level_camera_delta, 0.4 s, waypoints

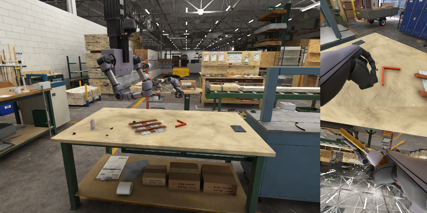R -2 171 1656, 55 -58 60, -8 68 73, 0, tips 35 63 103, 21 37 68, 5 36 68, -11 32 64, -25 30 61. L 187 394 1795, -27 84 -47, -86 1 51, 0, tips 16 -41 107, 21 -53 108, 5 -45 66, -12 -42 59, -28 -39 54. Base. Camera 1384, 0 26 97, 100 0 0

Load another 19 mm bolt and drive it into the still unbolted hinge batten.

R485622511514500527500t499502499i499507489m502510489r501509489l500509486 L435555419469510514500t501499500i500503498m500500500r500500499l500500500
